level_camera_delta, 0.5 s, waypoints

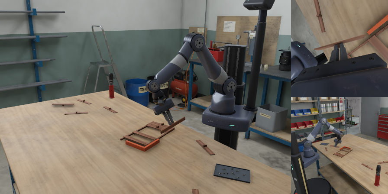R 142 561 1328, 45 88 -14, -85 38 -36, 7. Base. Camera 660, 0 30 95, 100 0 0

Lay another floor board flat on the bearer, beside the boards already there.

R453496546570538510498 B501501500
